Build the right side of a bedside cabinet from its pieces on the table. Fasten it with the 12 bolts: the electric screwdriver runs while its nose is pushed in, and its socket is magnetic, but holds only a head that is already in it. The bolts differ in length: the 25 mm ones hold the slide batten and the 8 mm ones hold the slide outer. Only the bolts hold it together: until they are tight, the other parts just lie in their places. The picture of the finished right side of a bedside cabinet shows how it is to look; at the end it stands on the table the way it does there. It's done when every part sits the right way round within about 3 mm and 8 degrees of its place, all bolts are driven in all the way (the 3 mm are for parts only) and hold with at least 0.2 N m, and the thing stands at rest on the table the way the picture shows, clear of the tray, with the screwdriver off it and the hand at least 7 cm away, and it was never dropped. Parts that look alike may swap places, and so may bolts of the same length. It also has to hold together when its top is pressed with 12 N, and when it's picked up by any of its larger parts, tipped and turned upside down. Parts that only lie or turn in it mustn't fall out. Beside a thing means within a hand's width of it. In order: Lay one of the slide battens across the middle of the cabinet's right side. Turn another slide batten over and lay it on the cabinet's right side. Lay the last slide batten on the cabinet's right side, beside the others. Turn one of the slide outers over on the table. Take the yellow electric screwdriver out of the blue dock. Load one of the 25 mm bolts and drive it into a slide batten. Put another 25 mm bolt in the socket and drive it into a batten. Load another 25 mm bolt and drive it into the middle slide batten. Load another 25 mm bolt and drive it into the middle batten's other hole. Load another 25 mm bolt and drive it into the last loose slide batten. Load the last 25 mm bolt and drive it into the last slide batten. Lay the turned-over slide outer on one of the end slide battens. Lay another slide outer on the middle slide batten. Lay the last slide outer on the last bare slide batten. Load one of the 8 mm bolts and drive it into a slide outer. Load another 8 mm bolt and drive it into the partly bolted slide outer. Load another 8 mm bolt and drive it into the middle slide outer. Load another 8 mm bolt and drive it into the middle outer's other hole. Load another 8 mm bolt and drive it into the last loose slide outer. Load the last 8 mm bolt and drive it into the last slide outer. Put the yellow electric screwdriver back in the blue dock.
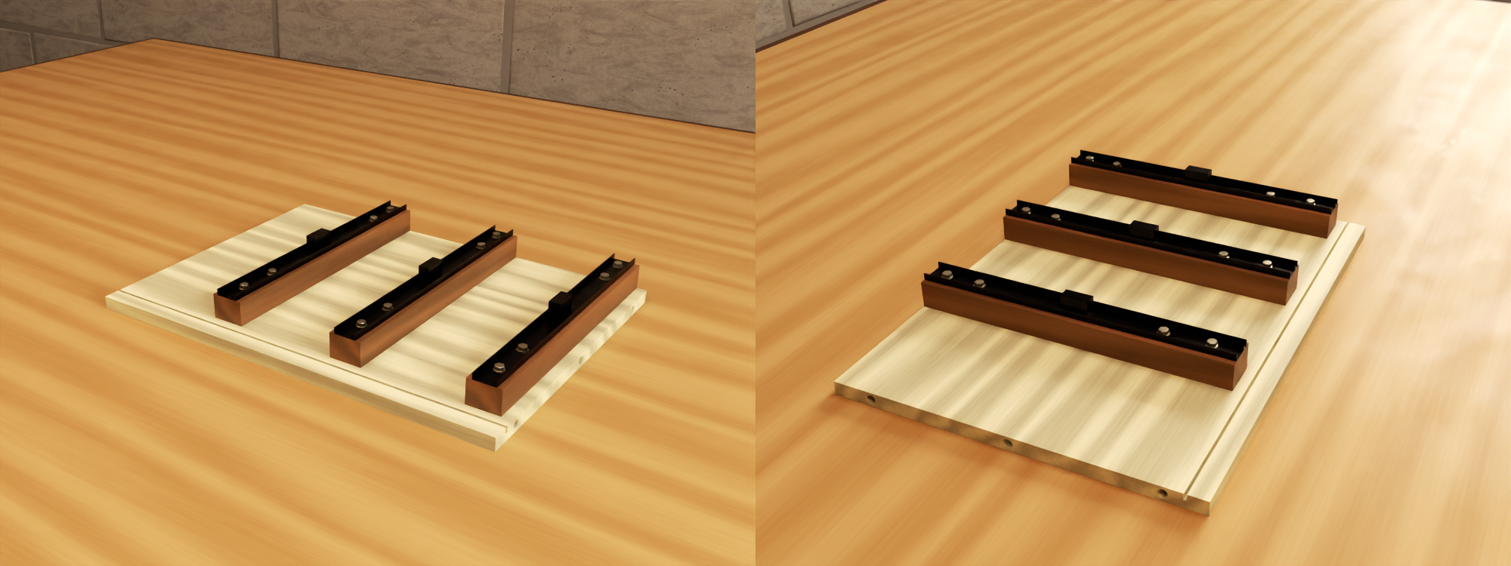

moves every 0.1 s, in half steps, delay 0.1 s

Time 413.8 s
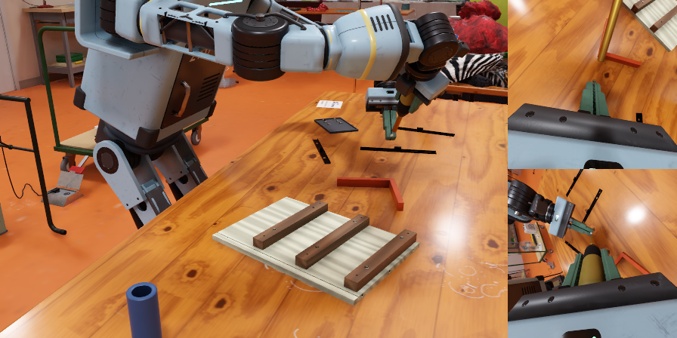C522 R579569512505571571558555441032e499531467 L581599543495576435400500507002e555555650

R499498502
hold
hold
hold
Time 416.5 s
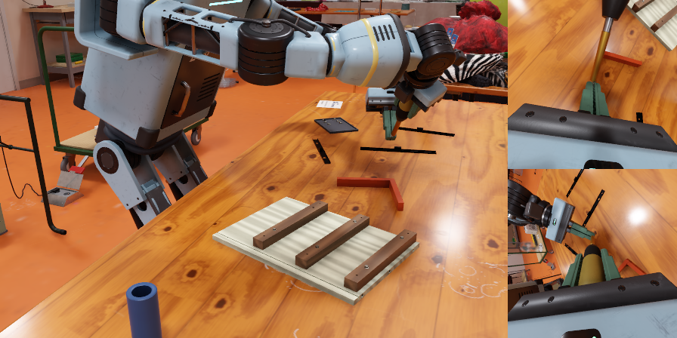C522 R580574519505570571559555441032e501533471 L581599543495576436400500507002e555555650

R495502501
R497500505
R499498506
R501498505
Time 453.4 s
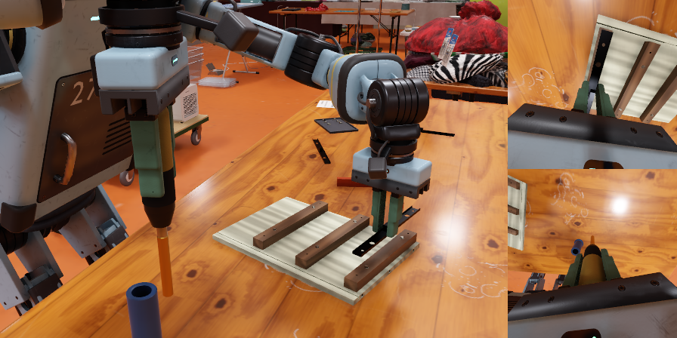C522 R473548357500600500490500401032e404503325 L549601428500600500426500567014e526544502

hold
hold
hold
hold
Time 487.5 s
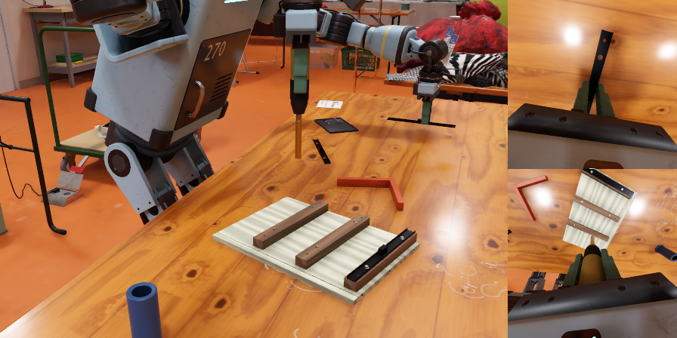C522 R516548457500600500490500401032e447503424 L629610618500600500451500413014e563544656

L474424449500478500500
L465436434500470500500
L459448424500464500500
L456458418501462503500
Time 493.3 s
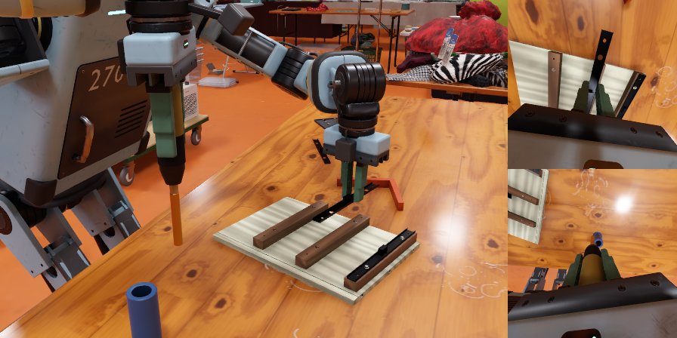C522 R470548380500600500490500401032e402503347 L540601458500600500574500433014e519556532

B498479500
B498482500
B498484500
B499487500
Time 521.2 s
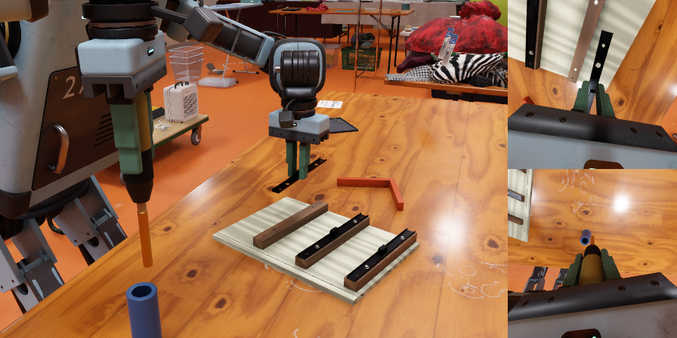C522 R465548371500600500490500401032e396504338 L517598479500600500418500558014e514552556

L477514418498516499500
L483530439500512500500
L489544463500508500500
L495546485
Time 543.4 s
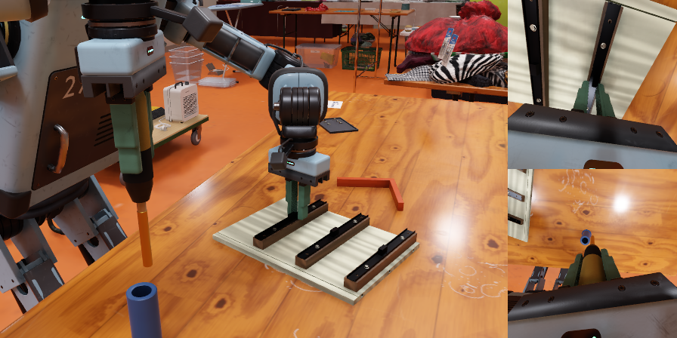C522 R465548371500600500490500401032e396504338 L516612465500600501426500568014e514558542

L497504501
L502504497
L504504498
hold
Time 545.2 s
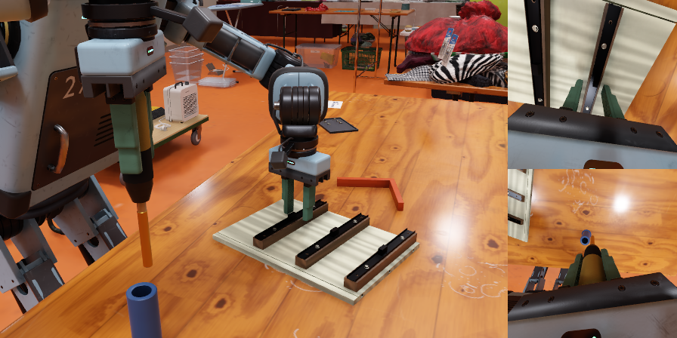C522 R465548371500600500490500401032e396504338 L516611465500600500426500568035e514557542

L499456502
L497468501
L497480501
hold
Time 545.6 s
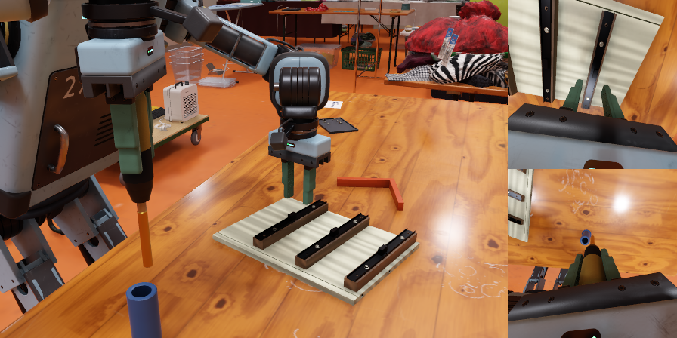C522 R465548371500600500490500401032e396504338 L516602465500600500426500568035e516554542

hold
hold
hold
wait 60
R503500502 L500496500
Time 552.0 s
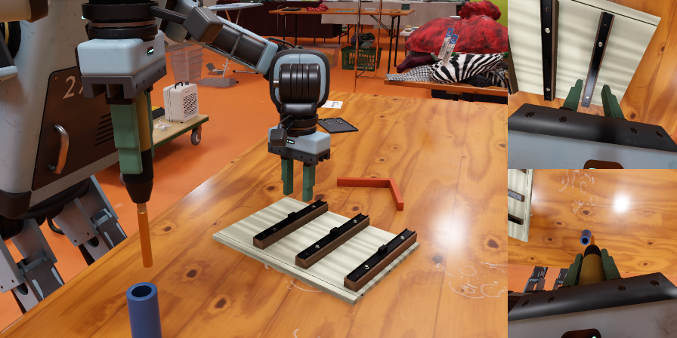C522 R465548371500600500490500401032e396504338 L516602465500600500426500568035e516554542

R513502510503496499500 L503482502
R526508518508492498500 L504468512500504500473
R547512531514488497500 L509474543500510500500
R563516543519484495500 L515488572500514500500
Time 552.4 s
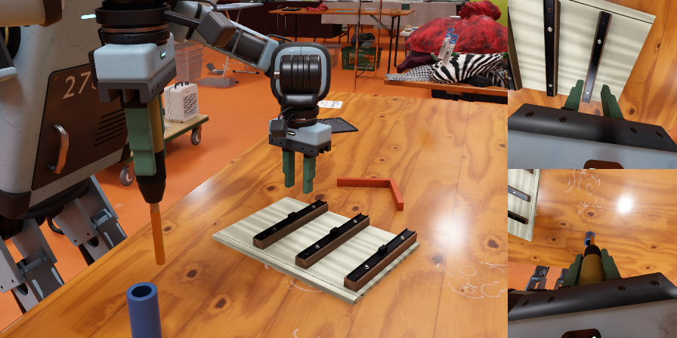C522 R469549374501600504494504400032e399504338 L517597467500600500428500569026e517552543

R575518554522478495500 L517502592500518500500
R580520560524476491500e568508515 L518508602500520500500
R585522561526476492500 L516508605502520501500
R586522559527476490500 L514506604502520501500
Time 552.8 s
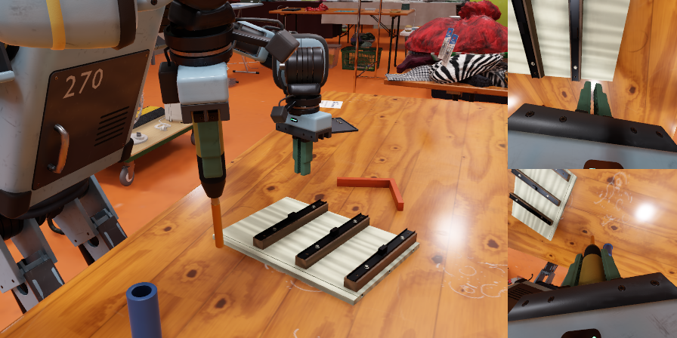C522 R488555387503597524512523404032e416507342 L521598490501600500440500580007e513546567

R588524560527476490500 L513508606500520500500
R589522561526478488500 L513510606500522500500
R591522562524478487500 L514512609500522500500
R588522560524478487500 L513512606499520502500
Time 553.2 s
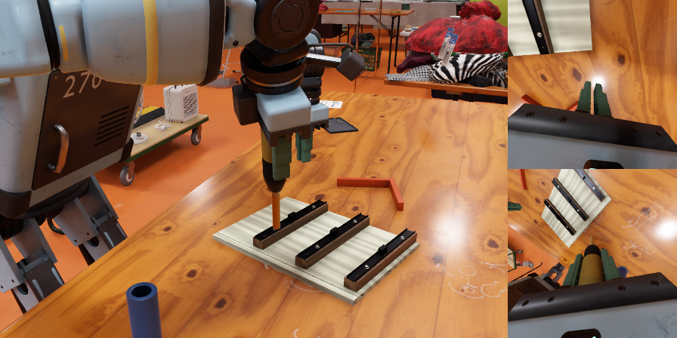C522 R505559399504591541529538412032e429512347 L523599511501600500452500587007e506541583

R587522557525478485500e570534550 L514510604499520502500
R590522557526480483500 L516510605502520501500
R585522556526480483500 L515510603502520501500
R578522557524482484500 L515508595500520500500
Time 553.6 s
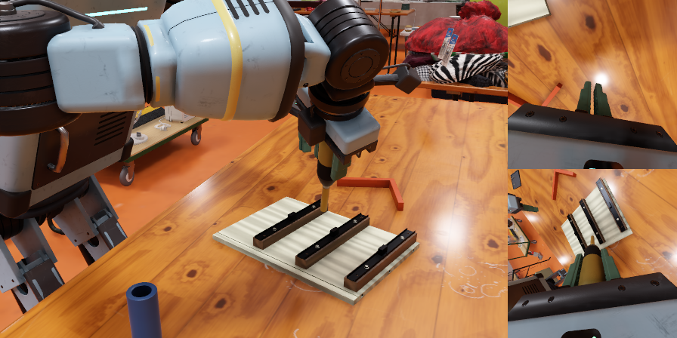C522 R526565413505580560549551429032e448523361 L527602536500600500467500594007e491528601

R564516548520484486500 L512506584500516500500
R548510536515488490500 L508506568500514500500
R533506522510492495500 L505504545500510500500
R519504511505496496500 L503502525
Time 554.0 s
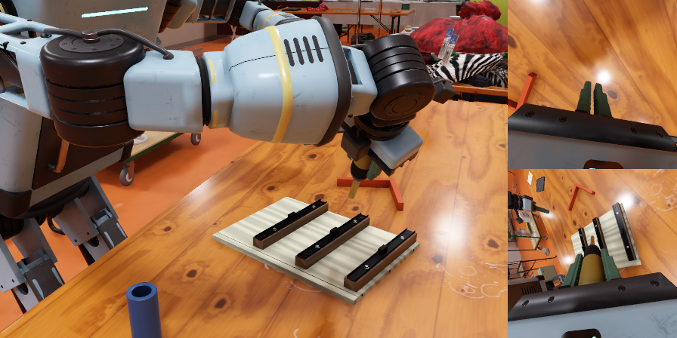C522 R537568421504572569558555440032e457527372 L529603550500600500477500597007e485522606

R509500505 L503500511
R502498501501500498500 L501500503
hold
hold
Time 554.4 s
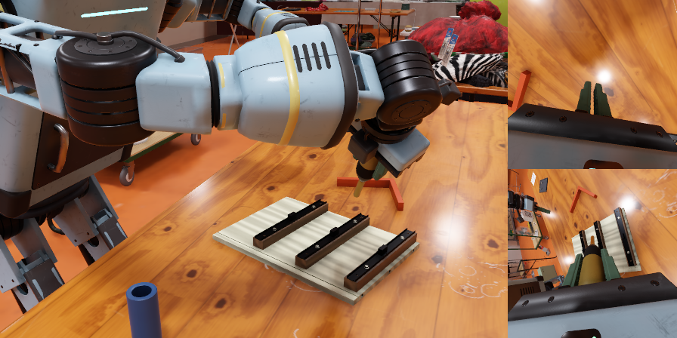C522 R538569422504571571560555441032e459528375 L530603552500600500478500597007e483520607

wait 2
B500502500
B500505500
B500509500
B500512500
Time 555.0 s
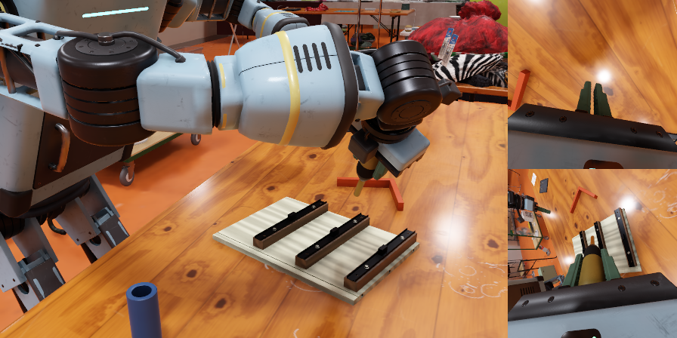C522 R539569423505571571560555441032e460528377 L530603554500600500478500597007e484520609

B499515500
B499518500
B500520500
B500523500
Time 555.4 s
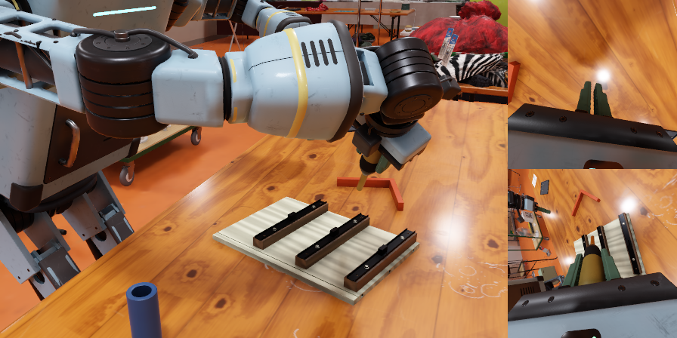C522 R542569431505571571560555441032e463528384 L533603561500600500478500597007e487520616

B499526500
B499528500
B499530500
B499532500
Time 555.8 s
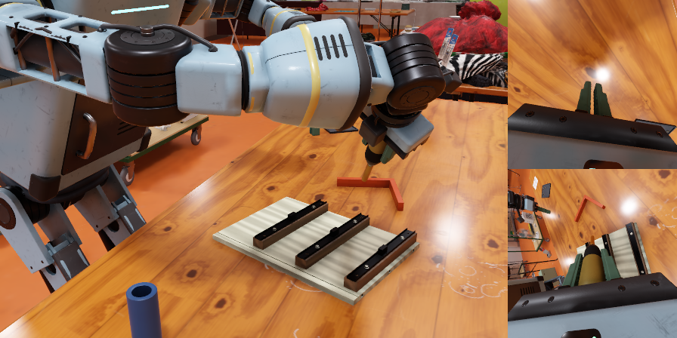C522 R546569442505571571560555441032e467528395 L538603572500600500478500597007e492520627

B499534500
B499535500
B499537499
B499538499
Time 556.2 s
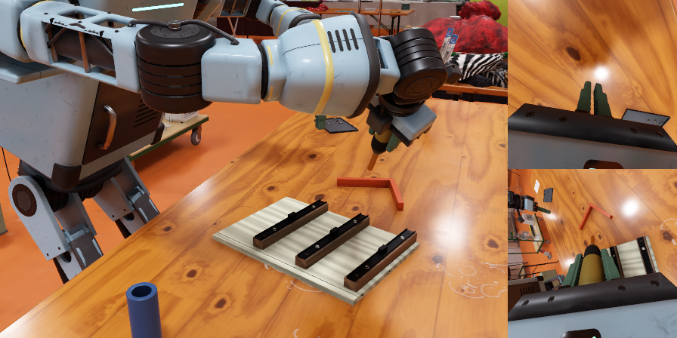C522 R552569454504571571560555441032e472528406 L543603584500600500478500597007e496520638

B499539500
B499539500
B500539500
B500539500
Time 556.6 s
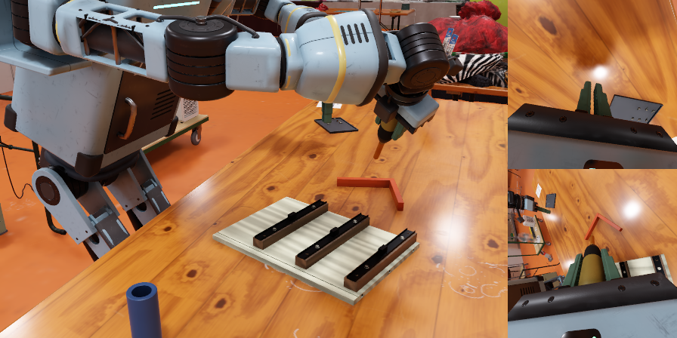C522 R558569469505571570560555441032e478528421 L550603600500600500478500597007e503520653

B499539500
B499538500
B499537500
B499536500
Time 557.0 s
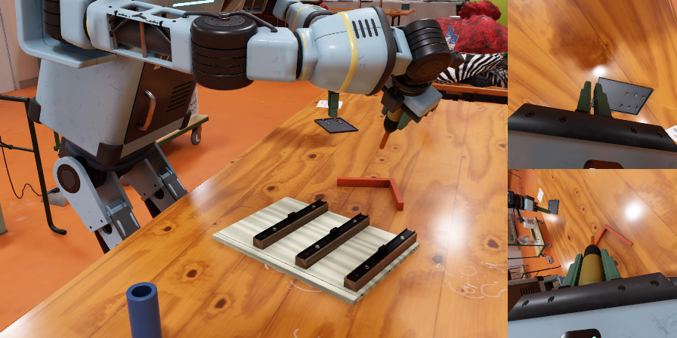C522 R565569485505571570560555441032e485528437 L557603616500600500478500597007e509520669

B499535500
B499533500
B499531500
B499530500
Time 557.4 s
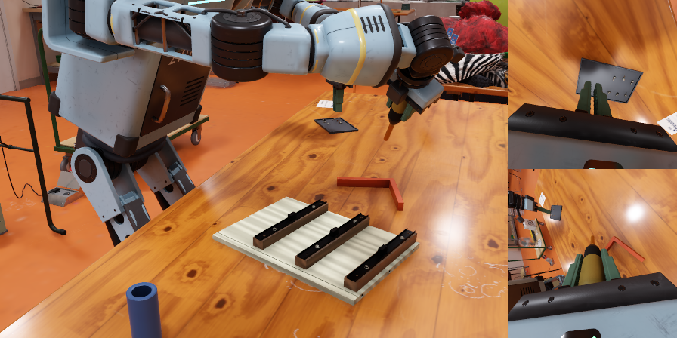C522 R571569499505571570560555441032e491528451 L562604629500600500478500597007e515520683

B499527500
B500525500
B500522500
B499519499
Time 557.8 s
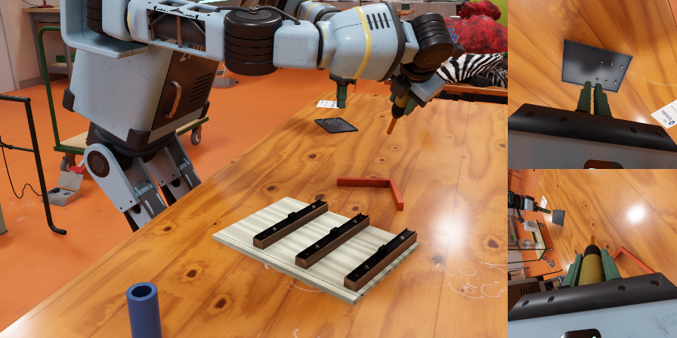C522 R575569510505571570560555441032e496528462 L567604640500600500478500597007e520520694

B499516499
B500513500
B500510501
B500507500
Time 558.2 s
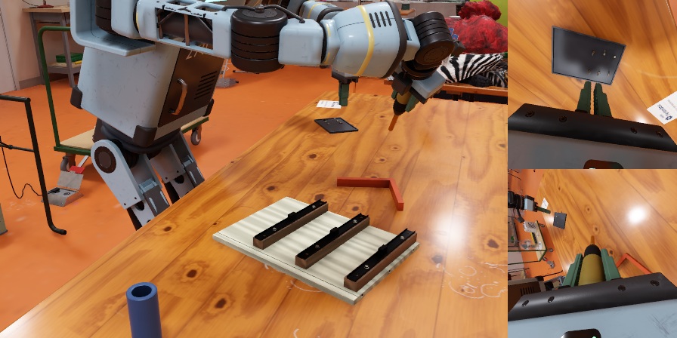C522 R578569516505571570560554441032e498528469 L570603646500600500478500597007e523520701

B500504500
hold
hold
hold
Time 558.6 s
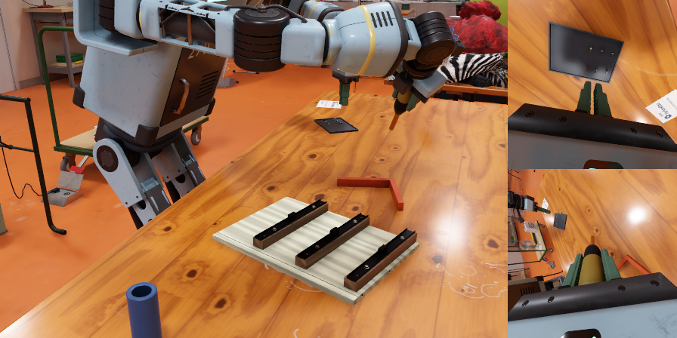C522 R579569517505571570560555441032e499528471 L570603647500600500478500597007e524520703

hold
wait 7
L499508502
L500522504
L499538509
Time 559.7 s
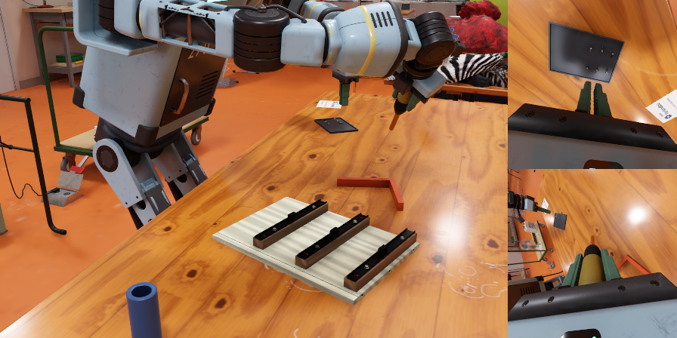C522 R578569517505571570560555441032e499528470 L570604647500600500478500597007e524520702

L499546513
L497542512
L499530506
L498516503
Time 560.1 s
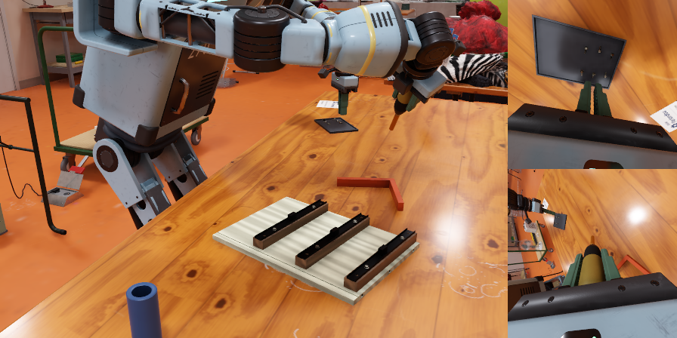C522 R579569517505571570560555441032e499528470 L570614650499600500478500597007e525523702

hold
hold
L500500500
hold
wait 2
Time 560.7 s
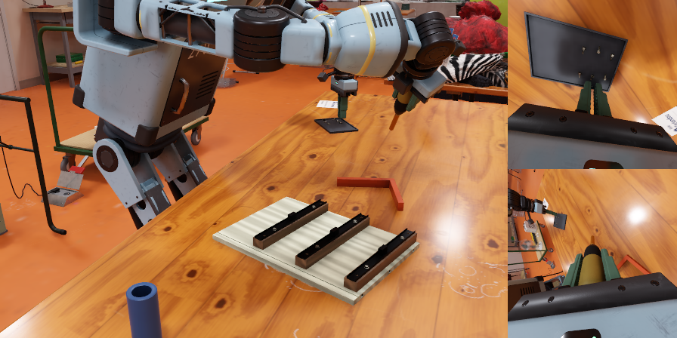C522 R579569517505571570560555441032e499528470 L570615650500600500478500597007e525523701

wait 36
L498502499
L498504496500498500500
L496506495
L496508495
L495508497
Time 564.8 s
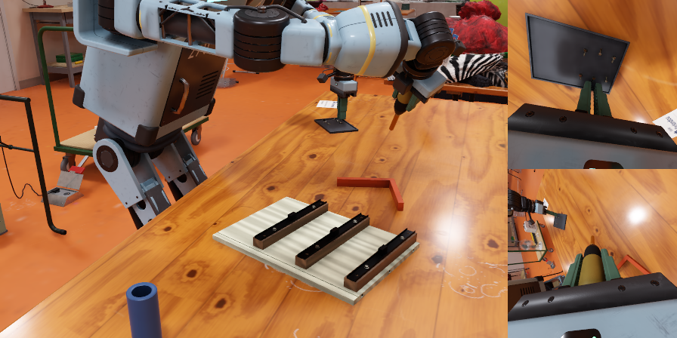C522 R579569517505571570560555441032e499528470 L569616649500600500477500597007e525524701

L498508499
L500508500
L500506500
L500504500
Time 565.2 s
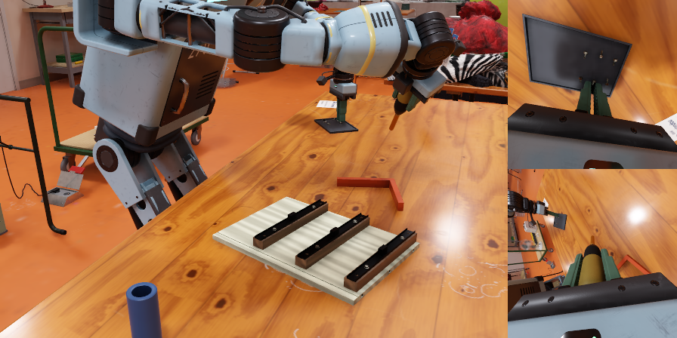C522 R579569517505571570560555441032e499528470 L569618649500600500477500597007e526525701

L500504500
L500504500
L500500500
hold
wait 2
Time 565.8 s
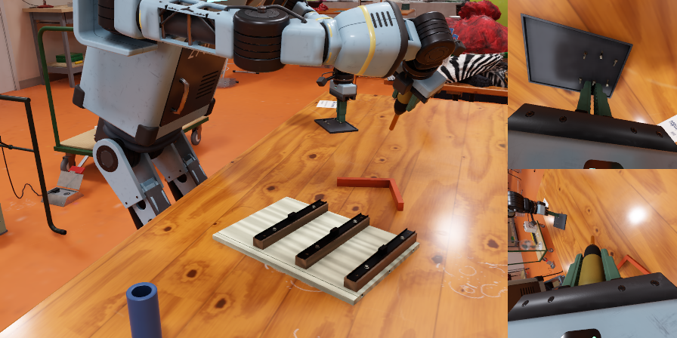C522 R578569517505571570560555441032e499528470 L569618649500600500477500597007e526525701

hold
hold
L500500500500500500493
hold
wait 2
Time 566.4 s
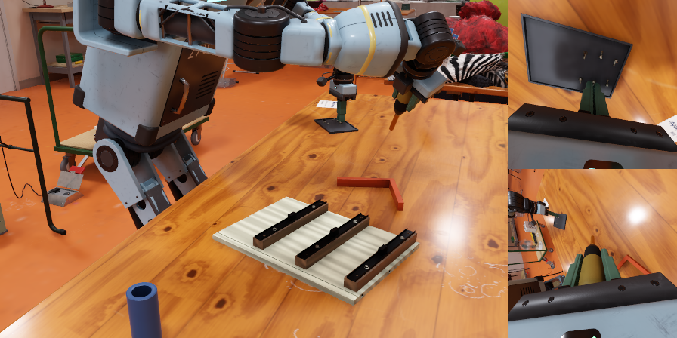C522 R579569517505571570560555441032e499528470 L569618649500600500477500597001e526525701

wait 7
L500492500
L498478499
L501466491500496500500
L503460479497490501500
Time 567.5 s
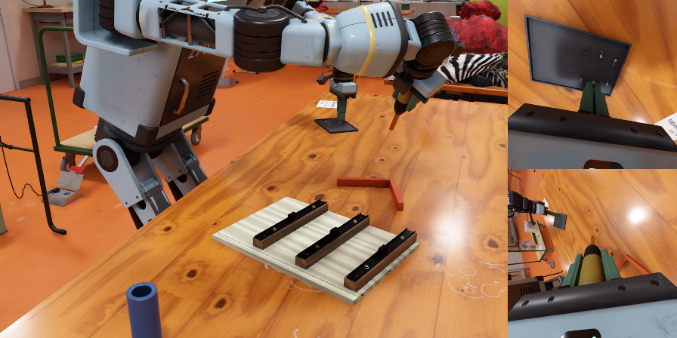C522 R579569517505571570560555441032e499528470 L569615649500600500476500597002e525524701

L506464455493482503500
L508478428490474505500
L512488407487468506500
L515488397485464505500
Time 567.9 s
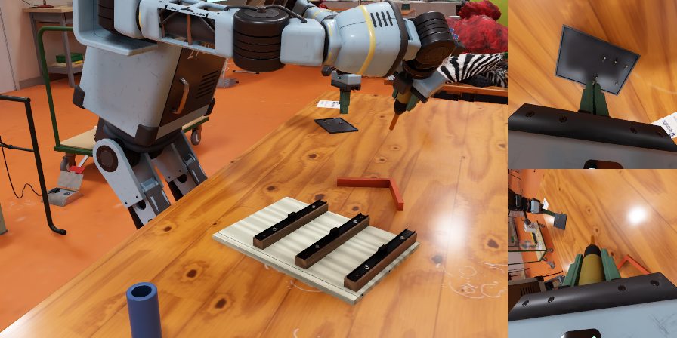C522 R578569517505571570560555441032e499528470 L570609637497600494461505592002e530528697

L515486394485462505500
L512488395485462505500
L511488397485462505500
L507486399486462508500
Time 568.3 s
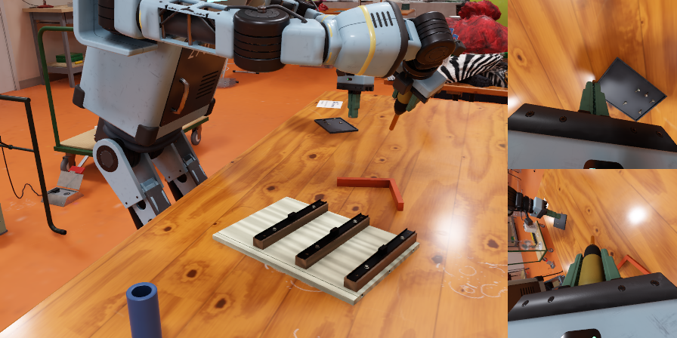C522 R579569517505571570560555441032e499528470 L573606617497599484440511579002e536535691

L507486399485464510500e535530449
L512488400485464510500
L514488399487464511500
L515490397486464512500
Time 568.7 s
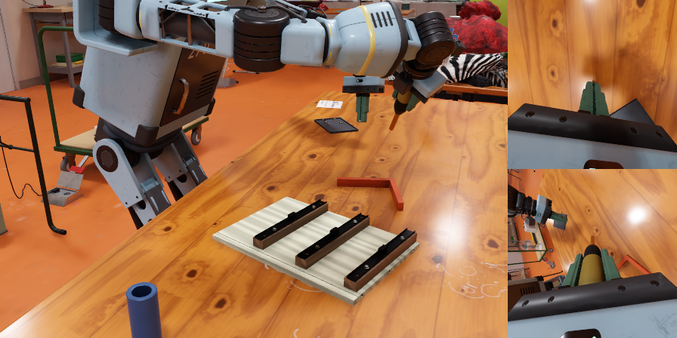C522 R578569517505571570560555441032e499528470 L575604594496596472419513558002e544543679

L516490395486464512500
L515488394486464512500
L514488396486466512500
L511488401487466513500
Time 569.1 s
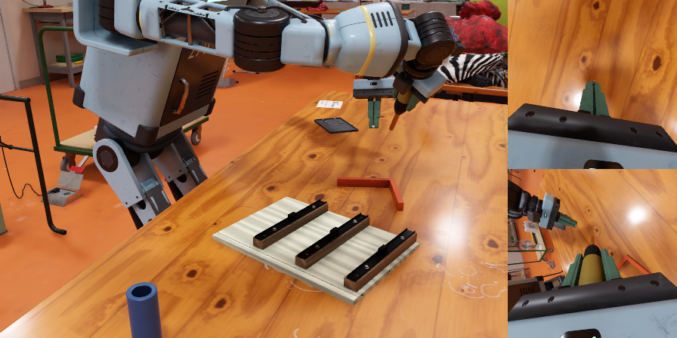C522 R579569517505571570560555441032e499528470 L578601572496592462406509533002e550550664

L509488416488470512500
L508488432489476510500
L506492452491484506500
L504496470495490504500
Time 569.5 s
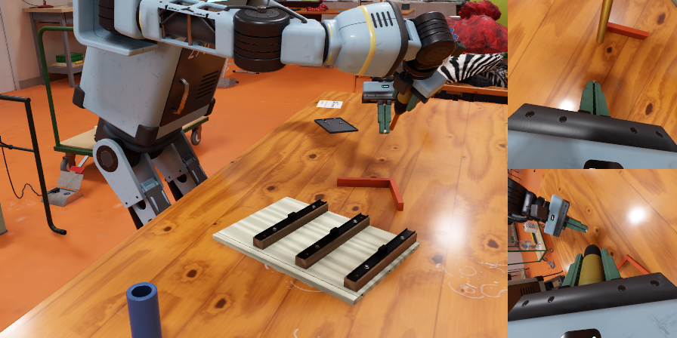C522 R579569517505571570560555441032e499528470 L581598552497588452400501509002e554555649

L502498485497494501500
hold
hold
hold
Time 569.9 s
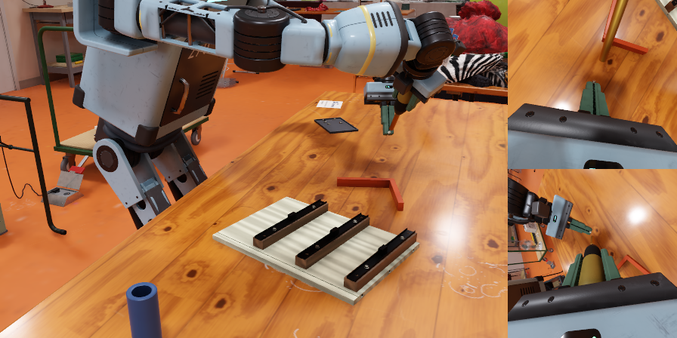C522 R579569517505571570560555441032e499528470 L581598549498587450400500505002e554555647

hold
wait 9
R501502505
R502506515
R503512525
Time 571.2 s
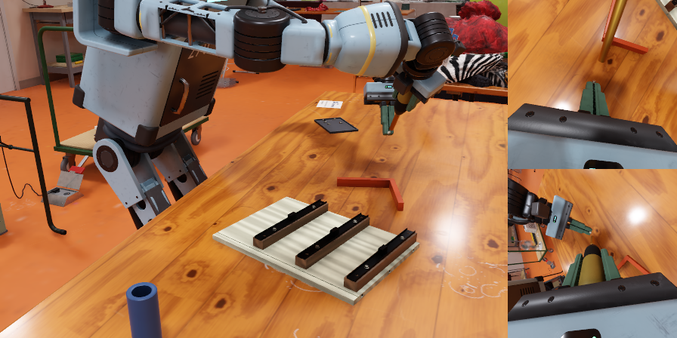C522 R579569518505571571560555441032e499528471 L581598549498587451400500505002e554555648

R503514530
R502512527
R502510520
R503508511 L498498499
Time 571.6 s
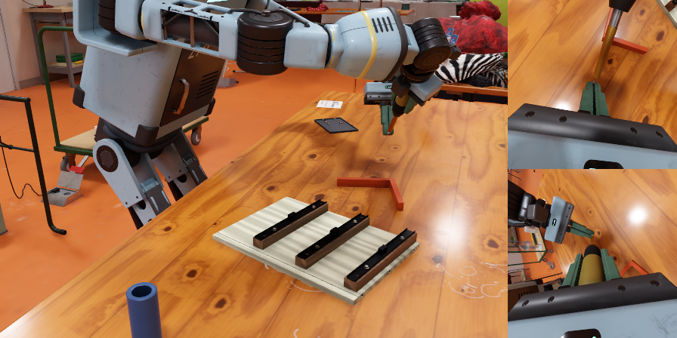C522 R580572524505571570560555441032e501530474 L581598549498587451400500505002e554555648

R501506505
R500502504
R500498504 L500500500
R502498504
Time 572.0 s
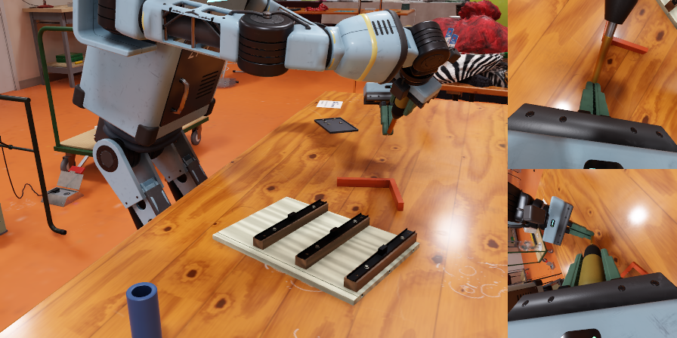C522 R580573525505571570560555441032e501531474 L581598549498587451400500505001e554555647

R503498502
R503500499
R501502498
R498504499
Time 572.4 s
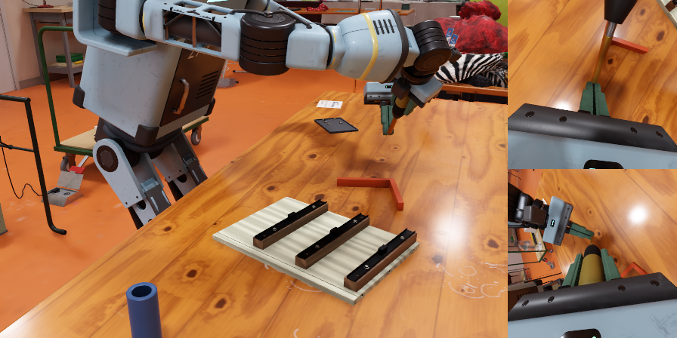C522 R580574525504571571560555442032e502530475 L581598549498587451400500505001e554555648

R496502500
R495500501 L498498499499500502500
R496498502
R498498503
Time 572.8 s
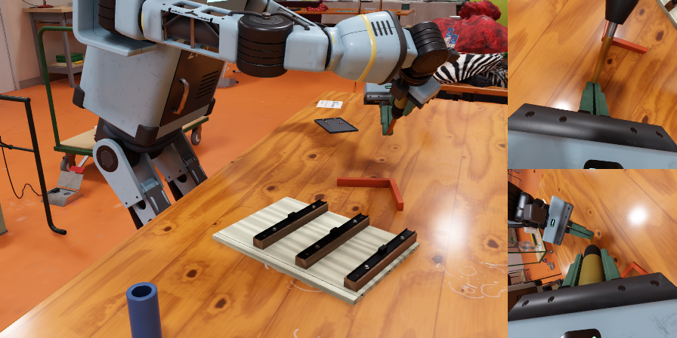C522 R579574525505571571560554441032e501531474 L581598549497587451400500505001e554555647

R501496505
R502498504501504505500
R501500503502514515500 L501498498
R501502503503526525500
